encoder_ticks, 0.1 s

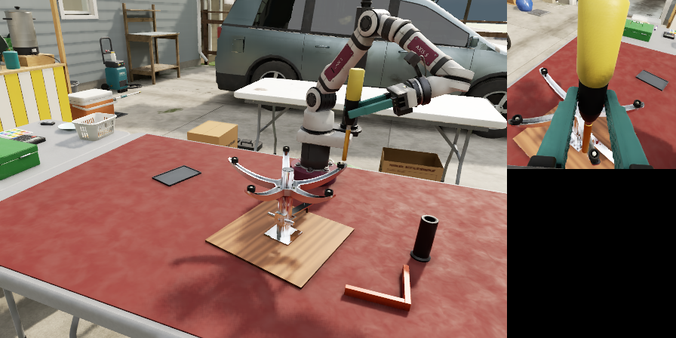R joints -53 31 88 -107 135 -102, 344 137 344, 33 -88 -34, -93 -35 1, 29. Camera 1217 218 557, -86 -32 -40, -36 93 3
1442,2396,3049,835,3587,893,29

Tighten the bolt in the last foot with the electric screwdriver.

1436,2385,3066,838,3590,899,0
